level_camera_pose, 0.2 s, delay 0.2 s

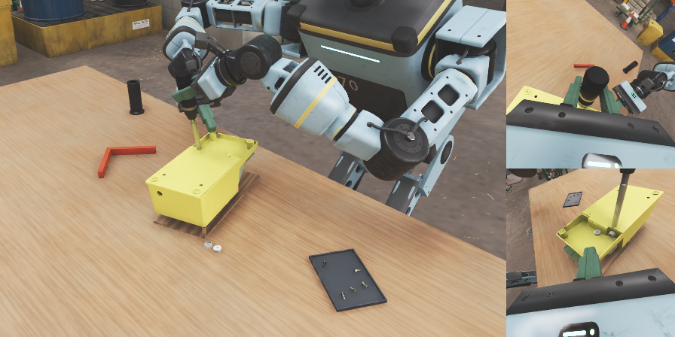R -103 529 1107, 37 48 -80, -90 -2 -43, 0. L -148 392 994, -77 49 41, 35 -22 91, 32. Base. Camera 656, 0 51 86, 100 0 0
R474632527537548420410498457000 L463598499423549541535478591032 B500500500

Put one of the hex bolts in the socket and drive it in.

R474637527538551423410500456000 L462599496423548542533474591023
